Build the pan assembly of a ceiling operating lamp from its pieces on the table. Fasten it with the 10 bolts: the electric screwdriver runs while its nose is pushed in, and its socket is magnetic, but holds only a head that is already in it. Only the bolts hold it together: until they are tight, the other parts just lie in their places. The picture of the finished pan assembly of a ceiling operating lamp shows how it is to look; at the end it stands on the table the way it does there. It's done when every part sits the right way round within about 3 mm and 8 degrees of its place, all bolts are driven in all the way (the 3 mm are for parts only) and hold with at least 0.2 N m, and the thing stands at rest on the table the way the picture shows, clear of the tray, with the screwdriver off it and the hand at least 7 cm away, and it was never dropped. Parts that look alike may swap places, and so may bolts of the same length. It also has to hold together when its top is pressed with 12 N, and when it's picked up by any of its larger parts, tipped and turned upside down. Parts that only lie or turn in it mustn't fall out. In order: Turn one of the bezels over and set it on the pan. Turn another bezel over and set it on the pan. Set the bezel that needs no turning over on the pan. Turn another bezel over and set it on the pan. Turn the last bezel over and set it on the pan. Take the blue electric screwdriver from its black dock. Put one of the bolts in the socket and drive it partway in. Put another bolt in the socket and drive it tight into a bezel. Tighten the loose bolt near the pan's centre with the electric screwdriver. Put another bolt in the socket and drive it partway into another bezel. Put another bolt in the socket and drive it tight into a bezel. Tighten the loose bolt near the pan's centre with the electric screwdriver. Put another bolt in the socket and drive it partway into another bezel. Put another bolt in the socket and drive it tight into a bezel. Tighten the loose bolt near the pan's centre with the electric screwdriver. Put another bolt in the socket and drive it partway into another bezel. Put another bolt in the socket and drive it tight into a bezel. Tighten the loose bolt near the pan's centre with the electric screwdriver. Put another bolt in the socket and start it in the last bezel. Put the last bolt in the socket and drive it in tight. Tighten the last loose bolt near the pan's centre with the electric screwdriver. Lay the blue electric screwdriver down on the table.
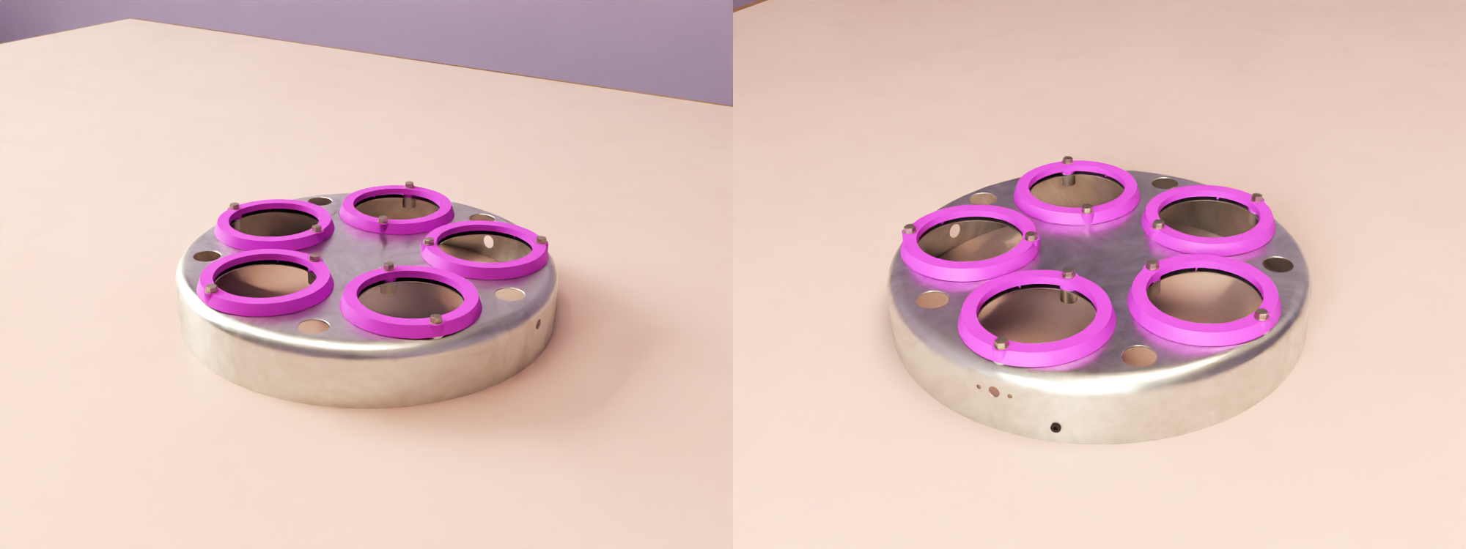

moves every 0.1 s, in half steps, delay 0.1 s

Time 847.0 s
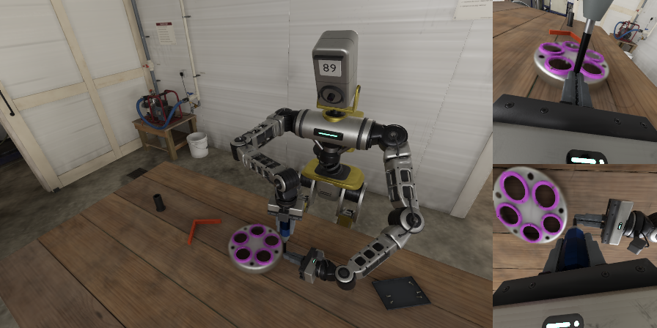C533 R525664397500600500594500467034e491615460 L525696398420517557558500582002e628661400

hold
hold
hold
hold
hold
L500498500501500502500
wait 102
L500500500500500500514
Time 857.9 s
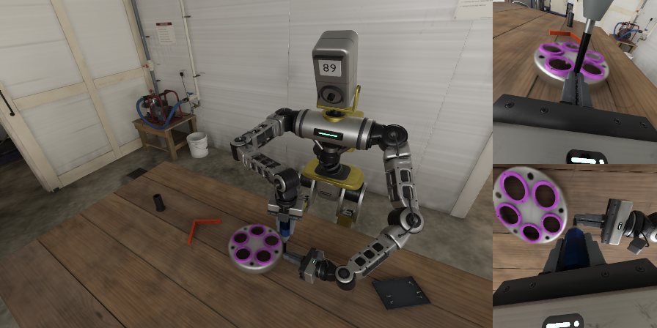C533 R525664397500600500594500467034e491615460 L525696398420516557558500582002e628662400

L500500500500500500509
hold
R494490506 L513496494
R485482517 L526486485499500498500
R466484536e463490534 L549484473498498489500
